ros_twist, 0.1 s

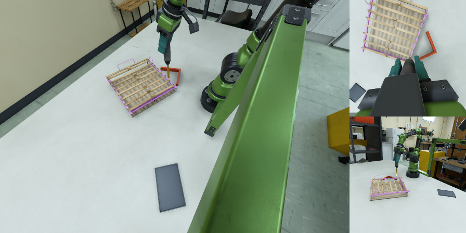R 288 42 240, 32 3 -95, 9 -100 0, 35. Camera 12 444 528, 23 -41 -88, -87 -49 0

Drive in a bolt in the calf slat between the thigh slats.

twist: {linear: {x: 0.080, y: -0.021, z: -0.019}, angular: {x: 0.01, y: 0.02, z: 0.07}}
gripper: {position: 0.000}
